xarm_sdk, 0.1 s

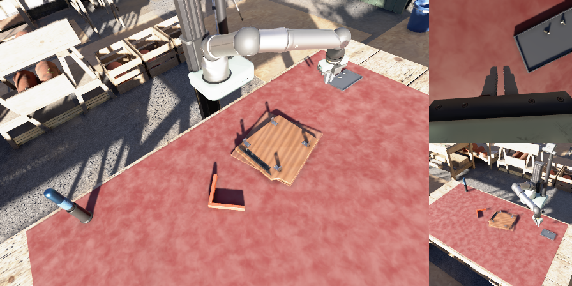R 506 312 73, -10 17 -98, 36 93 12, 10. Base. Camera 1002 -557 808, -58 27 -77, 57 81 -15
arm.set_servo_cartesian([506.2, 312.0, 73.1, 172.9, -8.8, 159.8])
arm.set_gripper_position(79)
base.move(0.0, 0.0, 0.0)

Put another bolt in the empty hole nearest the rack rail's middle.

arm.set_servo_cartesian([505.5, 344.0, 73.8, 173.8, -5.8, 174.0])
